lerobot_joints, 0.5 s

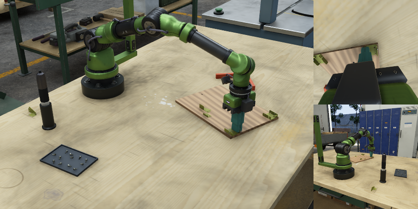R joints 6 63 16 51 -39 81 6, 582 11 785, 0 0 -100, -36 -93 0, 0. Camera 1064 -1059 1503, -53 70 -48, 80 59 -2
{"j1.pos": 5.7, "j2.pos": 62.7, "j3.pos": 16.1, "j4.pos": 50.9, "j5.pos": -38.7, "j6.pos": 80.7, "j7.pos": 5.5, "grip.pos": 0}

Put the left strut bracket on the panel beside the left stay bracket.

{"j1.pos": 5.8, "j2.pos": 62.7, "j3.pos": 16.2, "j4.pos": 50.9, "j5.pos": -38.6, "j6.pos": 80.4, "j7.pos": 5.5, "grip.pos": 16}
